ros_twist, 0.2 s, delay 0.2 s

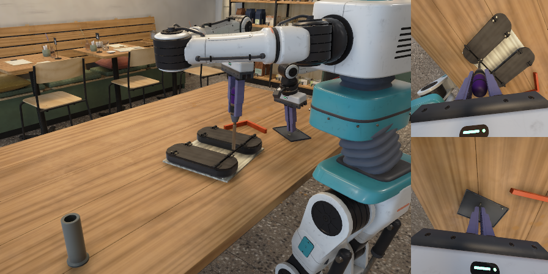R 411 -142 33, 2 -22 -97, 100 6 0, 6. L 325 230 206, 0 1 -100, 98 -20 0, 32. Base. Camera -483 880 565, 76 -51 -40, -55 -83 0

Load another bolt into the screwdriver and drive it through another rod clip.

right_twist: {linear: {x: -0.003, y: 0.003, z: -0.020}, angular: {x: 0.00, y: 0.00, z: -0.39}}
right_gripper: {position: 0.008}
left_twist: {linear: {x: 0.000, y: 0.000, z: 0.000}, angular: {x: 0.00, y: 0.00, z: 0.00}}
left_gripper: {position: 0.000}
cmd_vel: {linear: {x: 0.000, y: 0.000}, angular: {z: 0.00}}
